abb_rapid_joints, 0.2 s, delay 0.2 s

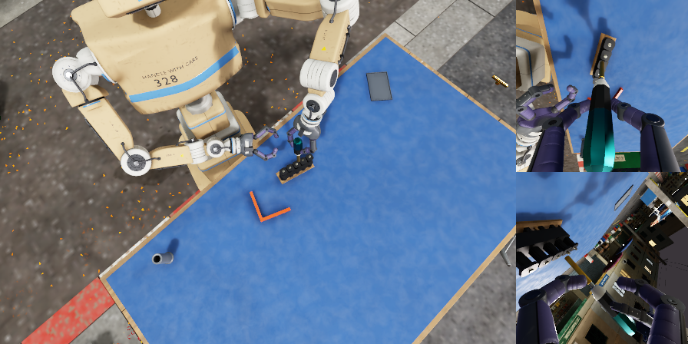R joints 52 4 -100 81 15 -9 14, 385 196 180, 35 92 -18, -57 36 74, 40, tips 0 -29 130, 0 28 131. L joints 114 36 -113 95 -64 18 -7, 460 231 255, 13 -24 -96, 93 37 3, 23, tips 0 18 145, 0 -21 146. Torso joints 533. Base. Camera 715 -9 1136, -27 8 -96, 46 89 -5
T_ROB_R: MoveAbsJ [52.5,4.4,-100.3,81.4,14.6,-9.4,14.1], vmax, fine, tool0;
T_ROB_R: g_MoveTo 39.7;
T_ROB_R: Set_thumb [0.0,-28.6,130.1];
T_ROB_R: Set_index [0.0,27.8,130.5];
T_ROB_L: MoveAbsJ [113.8,36.2,-112.6,94.6,-63.5,18.3,-7.5], vmax, fine, tool0;
T_ROB_L: g_MoveTo 22.8;
T_ROB_L: Set_thumb [0.0,18.3,144.8];
T_ROB_L: Set_index [0.0,-21.1,146.1];
Set_torso [532.6];
Set_base [0.0,0.0,0.0];

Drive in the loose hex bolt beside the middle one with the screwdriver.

T_ROB_R: MoveAbsJ [52.2,4.4,-100.4,80.9,14.9,-8.9,14.0], vmax, fine, tool0;
T_ROB_R: g_MoveTo 39.5;
T_ROB_R: Set_index [0.0,27.9,130.4];
T_ROB_L: MoveAbsJ [113.6,43.8,-114.1,94.4,-59.7,22.4,-13.1], vmax, fine, tool0;
T_ROB_L: g_MoveTo 7.5;
T_ROB_L: Set_thumb [0.0,-6.2,133.3];
T_ROB_L: Set_index [0.0,16.2,126.6];
Set_torso [534.6];
Set_base [0.0,0.1,0.0];
